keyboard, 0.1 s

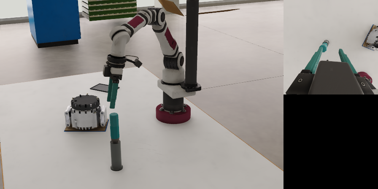R -125 539 1320, -17 98 -4, -23 0 97, 56. Camera 1561, -1 36 93, 100 2 0

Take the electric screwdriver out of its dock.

> d6 f6 s6
